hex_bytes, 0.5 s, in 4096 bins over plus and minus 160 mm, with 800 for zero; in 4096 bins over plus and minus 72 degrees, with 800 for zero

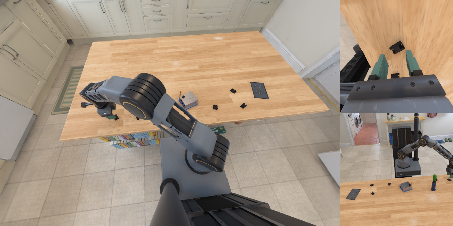R -343 591 313, -1 100 0, -23 0 97, 45. Base. Camera 654, 0 88 47, 100 0 0

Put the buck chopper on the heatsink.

80381E8CB80E8026BD804800800800
